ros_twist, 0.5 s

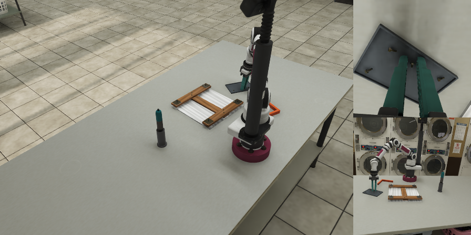R 299 -398 16, 14 0 -99, 2 100 0, 13. Camera -442 906 975, 55 -55 -62, -73 -68 -5

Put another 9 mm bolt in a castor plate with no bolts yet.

twist: {linear: {x: 0.000, y: 0.000, z: 0.001}, angular: {x: 0.00, y: 0.00, z: 0.00}}
gripper: {position: 0.000}
